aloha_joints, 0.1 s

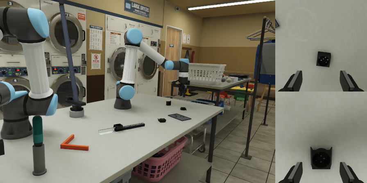R joints -44 20 113 132 90 60, 535 -697 819, 0 0 -100, -97 24 0, 62. L joints -52 6 116 123 90 -4, 463 713 896, 1 1 -100, -73 68 0, 62. Camera 1199 -854 1196, -60 78 -17, 79 62 4
[-0.899, 0.107, 2.029, 2.140, 1.568, -0.078, 0.73, -0.771, 0.344, 1.964, 2.305, 1.576, 1.046, 0.72]

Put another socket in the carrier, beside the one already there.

[-0.899, 0.107, 2.029, 2.140, 1.568, -0.078, 0.73, -0.771, 0.363, 1.976, 2.336, 1.576, 1.046, 0.68]
